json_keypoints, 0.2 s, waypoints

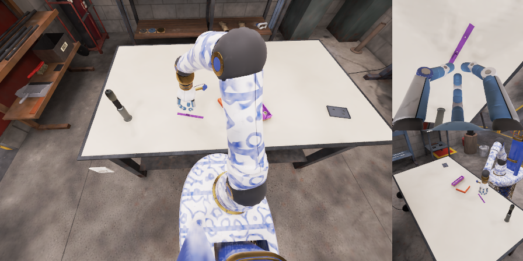R 485 170 89, 0 0 -100, -97 26 0, 16, tips 0 -16 146, 14 8 147, -14 8 147. Base. Camera 5 148 700, 48 -2 -88, -5 -100 0
{"arm": {"points": [485.4, 169.5, 208.7, 502.8, 165.1, 88.7, 468.1, 174.4, 88.7], "thumb": [0.0, -16.0, 146.4], "index": [13.9, 8.0, 146.6], "middle": [-13.8, 7.9, 146.6]}, "base": [0.0, 0.0, 0.000]}

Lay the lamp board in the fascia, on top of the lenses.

{"arm": {"points": [487.2, 186.5, 190.4, 505.0, 182.5, 70.5, 469.8, 191.2, 70.4], "thumb": [0.0, -16.5, 146.4], "index": [14.1, 8.0, 146.5], "middle": [-13.9, 7.9, 146.6]}}
